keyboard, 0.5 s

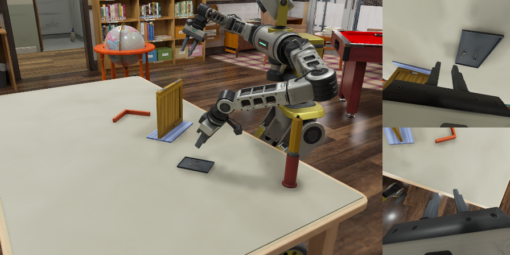R -22 339 1787, -42 91 -7, -85 -37 37, 34. L 37 546 1160, -38 85 36, -53 12 -84, 28. Base. Camera 613, 0 39 92, 100 0 0

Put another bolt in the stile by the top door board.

L> a9 f13 s30 k4 e5 j4 z2
